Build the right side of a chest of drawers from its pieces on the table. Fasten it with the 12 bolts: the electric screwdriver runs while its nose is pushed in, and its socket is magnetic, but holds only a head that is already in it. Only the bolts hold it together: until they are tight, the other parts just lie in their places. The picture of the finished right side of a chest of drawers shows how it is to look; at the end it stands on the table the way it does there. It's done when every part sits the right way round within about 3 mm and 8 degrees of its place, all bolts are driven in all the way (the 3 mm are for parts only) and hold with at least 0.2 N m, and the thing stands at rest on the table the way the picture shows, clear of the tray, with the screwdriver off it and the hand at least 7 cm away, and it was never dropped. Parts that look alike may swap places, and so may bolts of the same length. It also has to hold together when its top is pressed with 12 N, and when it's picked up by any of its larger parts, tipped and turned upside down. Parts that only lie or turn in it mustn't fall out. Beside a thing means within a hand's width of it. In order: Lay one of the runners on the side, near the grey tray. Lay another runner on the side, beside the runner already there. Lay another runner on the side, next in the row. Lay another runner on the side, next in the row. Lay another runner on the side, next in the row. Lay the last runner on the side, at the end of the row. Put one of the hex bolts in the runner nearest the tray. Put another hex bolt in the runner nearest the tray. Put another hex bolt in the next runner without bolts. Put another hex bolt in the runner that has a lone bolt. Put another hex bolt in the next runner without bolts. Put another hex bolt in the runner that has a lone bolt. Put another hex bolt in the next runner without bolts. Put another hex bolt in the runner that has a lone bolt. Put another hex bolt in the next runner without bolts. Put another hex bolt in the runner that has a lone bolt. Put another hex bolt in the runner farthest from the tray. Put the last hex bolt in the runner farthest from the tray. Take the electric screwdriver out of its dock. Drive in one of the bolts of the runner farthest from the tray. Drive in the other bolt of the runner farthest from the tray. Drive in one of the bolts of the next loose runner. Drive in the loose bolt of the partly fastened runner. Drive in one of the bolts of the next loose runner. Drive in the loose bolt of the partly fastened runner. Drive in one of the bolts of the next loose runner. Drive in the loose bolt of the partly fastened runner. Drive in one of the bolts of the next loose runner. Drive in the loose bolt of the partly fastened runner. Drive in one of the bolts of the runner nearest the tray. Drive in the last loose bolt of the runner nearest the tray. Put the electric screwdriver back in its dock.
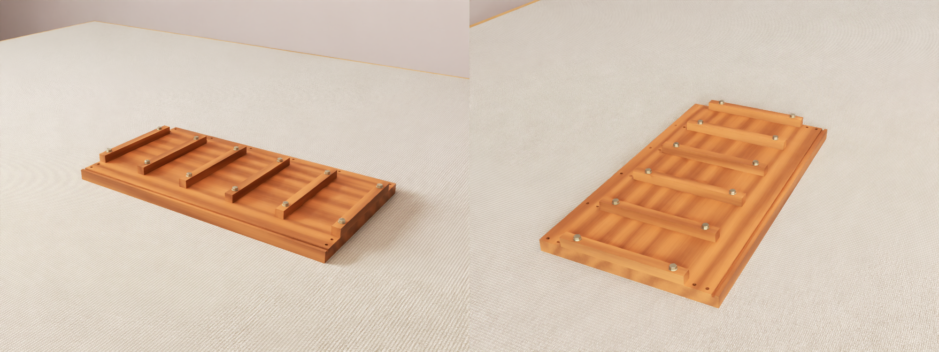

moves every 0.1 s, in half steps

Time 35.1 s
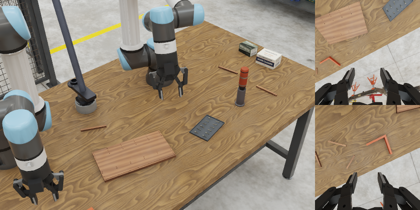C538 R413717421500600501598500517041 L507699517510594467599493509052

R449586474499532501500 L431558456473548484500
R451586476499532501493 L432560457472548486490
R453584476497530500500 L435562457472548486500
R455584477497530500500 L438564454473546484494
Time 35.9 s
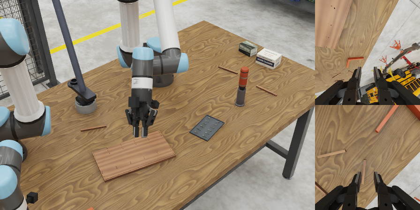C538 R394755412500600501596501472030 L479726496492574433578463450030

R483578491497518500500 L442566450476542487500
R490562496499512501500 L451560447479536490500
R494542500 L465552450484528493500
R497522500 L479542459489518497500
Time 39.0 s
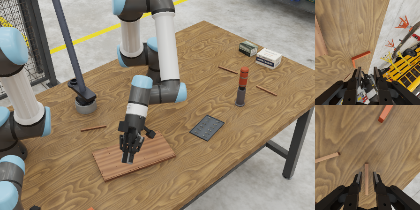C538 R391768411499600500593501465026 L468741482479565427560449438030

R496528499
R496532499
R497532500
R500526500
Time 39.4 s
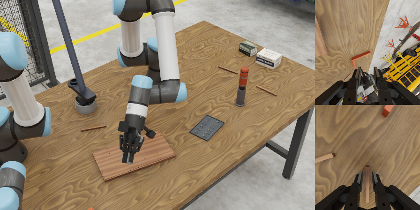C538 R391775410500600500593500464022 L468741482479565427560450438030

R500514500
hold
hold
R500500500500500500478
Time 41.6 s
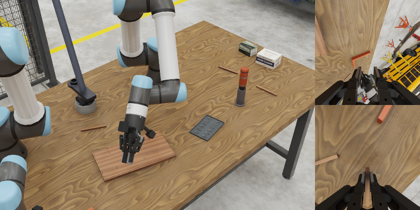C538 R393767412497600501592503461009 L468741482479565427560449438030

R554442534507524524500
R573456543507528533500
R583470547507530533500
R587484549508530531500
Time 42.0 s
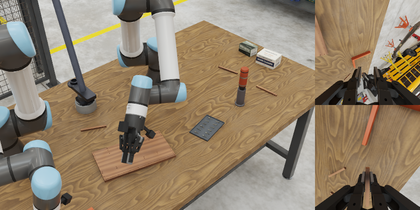C538 R409758422476597508579524443009 L468741482479565427560449438030

R590490549508528528500
R592494547508528528500
R587496546508528528500
R589498550508528528500
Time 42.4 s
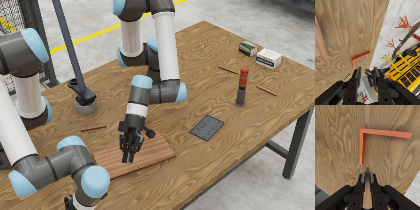C538 R428756432458589519558542430009 L468741482480565427560449438030

R590496551508528528500
R592496553510528527500
R592498556510528527500
R589500558508528528500
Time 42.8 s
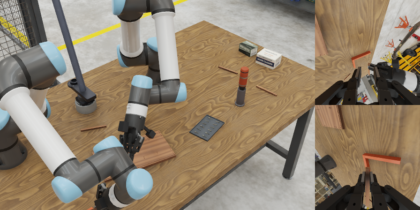C538 R448755444446578532533555423009 L468741482479565427560450438030

R586500561508528528500
R585500565508528528500
R585500568508528528500
R579498571510530530500
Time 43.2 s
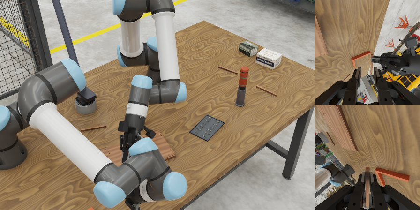C538 R467754458439564547505562422009 L468741482479565427560449438030

R573492577510532530500
R553490577510528527500
R529492572508522520500
R510496555506514511500
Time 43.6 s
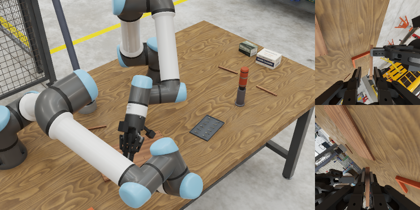C538 R476752474439551560481564426009 L468741482479565427560449438030

R500498540
R497498523501502501500
hold
hold
hold
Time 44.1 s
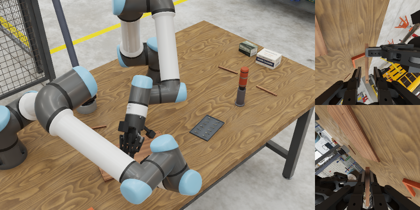C538 R476751478439550561479565427009 L468741482479565427560450438030

hold
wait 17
L499500499500500500495
L496504496
L494510491500500503494
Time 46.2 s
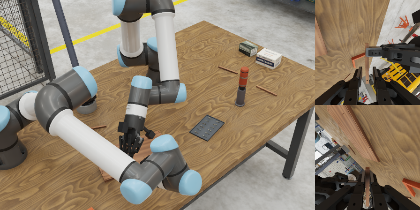C538 R476751478439550561479565427009 L468742482479565427560450438022

L493512487
L493512487
L493510487
L494508489
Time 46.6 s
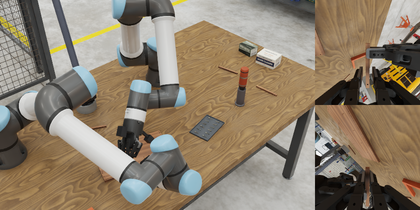C538 R476751478439550561479565427009 L466744479479565427561450438023

hold
L499502499
L500500500500500500477
hold
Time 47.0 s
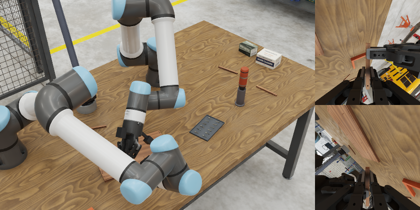C538 R476751478439550561479565427009 L466745478479565427561450438009

hold
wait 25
R500500500500500500517
hold
hold
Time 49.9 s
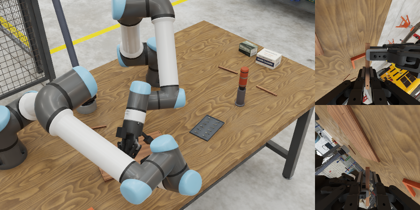C538 R476751478439550562479565427026 L466745478479565427561450438009

hold
hold
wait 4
R506494494 L503494508
R514486486 L508486520500498500500
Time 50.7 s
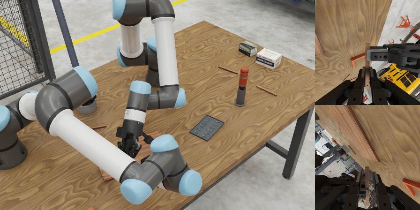C538 R476751478439550561479565427026 L466744479479565427561450438009

R524478476501496496500 L517482540506488503500
R528472472506490489500 L525482557514478506500
R517474489510478476500 L536490571524466510500
R500484511514466466500 L545504579531456511500
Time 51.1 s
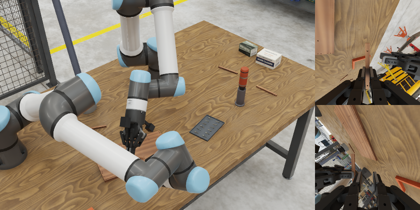C538 R481746473439554558492569428026 L472741491486570430572459445009

R486488531516460462500 L551512579532452513500
R476492538516458462500 L555518575534450514500
R469496545516458462500 L555524575535450513500
R463500548516456462504 L553530577535452513500
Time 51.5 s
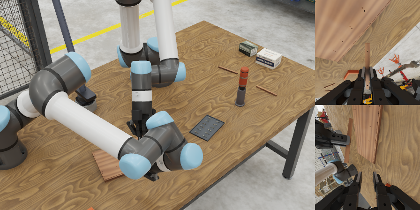C538 R476744481439564547533574442026 L483745508501584446592479468009

R459500552514456463500 L549530575534452514500
R459498561516454465500 L551532574534450514500
R454500565514454466500 L551538571535450513500
R453500566514454466500 L549542570537450514500
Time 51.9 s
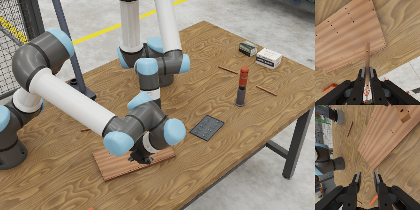C538 R466745494443574535568567469030 L494752524506595469600493500009

R452500565514452469500 L546548567537450514500
R452500562514450469500 L542552560534452514500
R450502566513450470503 L534558545528458511500
R450506572511450472500 L525562531521468507500
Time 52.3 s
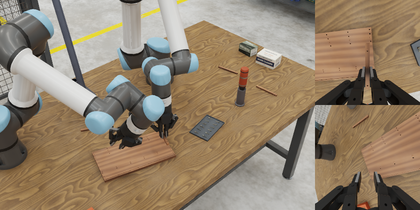C538 R456745508450583524586550505030 L503763536502600494594500533009

R449510570513450473500 L517552517513482504500
R449510568513450473497 L508534509
R449508568511448475500 L503516503
R446506568510448476500
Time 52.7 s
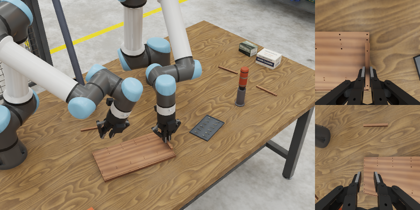C538 R444748524460590515585531544030 L505772539500600500591500541009

R444508569511448477500 L500500500
R444512572511446477500
R446512570509446477500
R450508569507446479500
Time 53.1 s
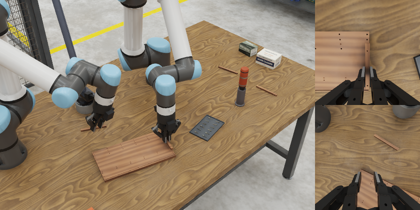C538 R432750539471595507563513576030 L505772539500600500591500541009

R456508563507446479500
R457512562507444479500
R457518559506444480500
R460524556504444482500
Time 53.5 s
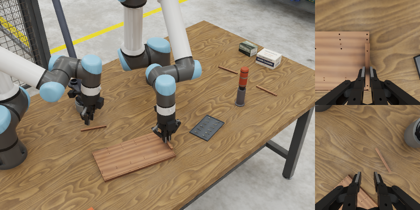C538 R423753553484599502527502596030 L505772539500600500591500541009

R463528551503444483500
R466532545502446482500
R473538535501454484500
R479546527501464487500
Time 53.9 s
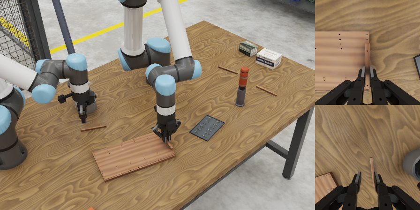C538 R415760563496600499487501599030 L505772539500600500591500541009

R487542515501480493500
R493532507
R497516503
hold
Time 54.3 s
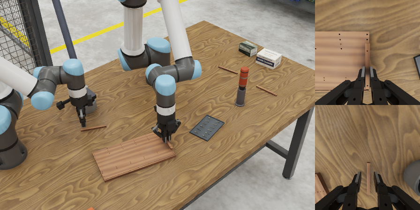C538 R413767565499600499478501598030 L505772539500600500591500541009

R500500500
hold
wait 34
R500506500500500500497 L499502501
R501516501 L496506501
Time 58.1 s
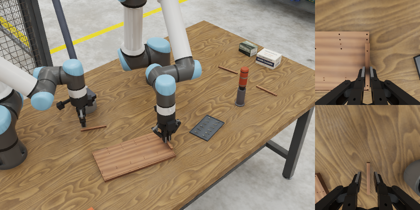C538 R413768565499600499478500598028 L505772539500600500591500541009

R501526501500500500494 L497510500
R499534501 L500508500
R499532501 L500506500
R499526501 L499506501
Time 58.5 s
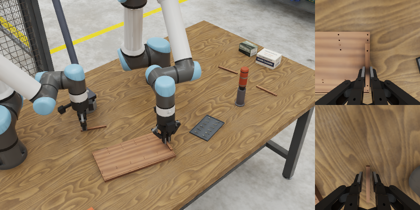C538 R413774565499600499478501598022 L505773539500600500591500541009

R499516499 L499506501
hold
hold
hold
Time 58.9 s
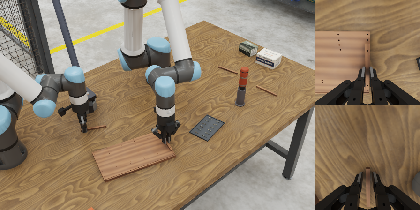C538 R413776565499600499478500598022 L505774539500600500591500541009

R501500501500500500477
hold
R500500500
hold
hold
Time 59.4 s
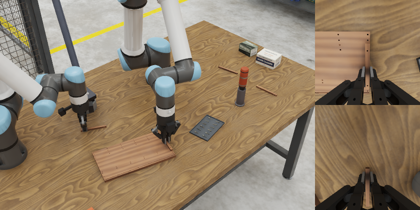C538 R413776565499600499478500598009 L505774539501600500591500541009

hold
hold
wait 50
R500498500 L499504501501500501514
R501488501 L499504501501500501511
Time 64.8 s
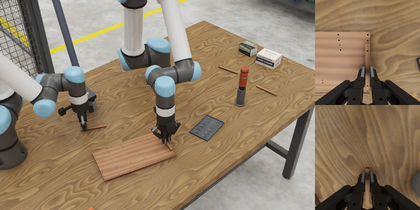C538 R413776565499600499478500598009 L504774539500600500591500541022

R504474501 L500502500
R507456499 L500488500
R516440496500500500500 L500472497503498500500
R537432492 L501454484507490501500
